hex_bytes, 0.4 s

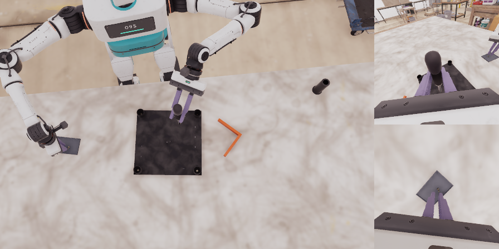R -579 1340 259, -4 100 -3, 45 -1 -89, 12. L -45 1102 331, -32 57 -76, -92 0 38, 29. Base. Camera 1375, -1 96 26, 100 1 0

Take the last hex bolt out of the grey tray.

80B81C8127DA7BE6B9E7D800800800800800800FFF800800800
